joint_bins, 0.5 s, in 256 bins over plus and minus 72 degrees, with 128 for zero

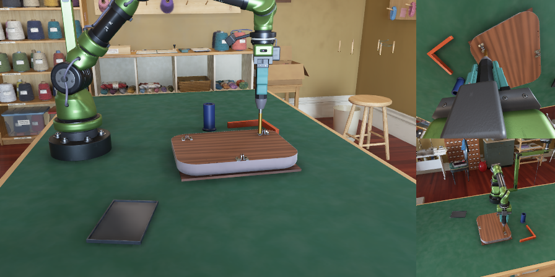R joints 15 38 11 68 -33 89 -17, 512 -77 175, 0 0 -100, -25 -97 0, 32. Camera 200 -1078 375, 15 94 -32, 99 -16 -1

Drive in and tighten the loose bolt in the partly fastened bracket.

128 128 128 129 129 126 129 3
